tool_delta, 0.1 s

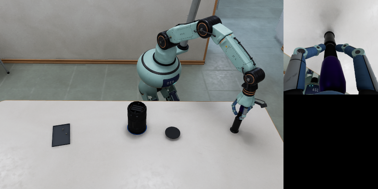R 549 978 942, 0 100 -5, -93 -2 -36, 28, tips 0 -23 146, 18 12 147, -19 12 147. Base. Camera 1109, 1 66 75, 100 -1 0

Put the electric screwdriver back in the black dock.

R500500475500500500508t500494500i507504500m494503500 B500500500
